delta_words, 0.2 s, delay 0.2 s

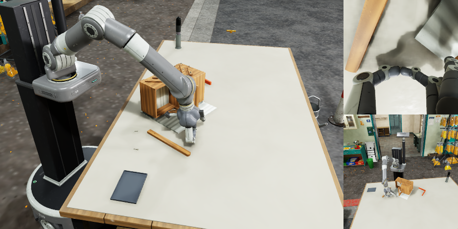R 95 842 1097, 19 97 12, 20 -15 97, 0, tips 0 -13 158, 30 114 166, 0 9 160, -30 113 166. Base. Camera 855, 0 55 84, 100 0 0

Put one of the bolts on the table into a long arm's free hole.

R up 19 away 1 open 1t500502498i500495503m500496498r500493504 B500500500
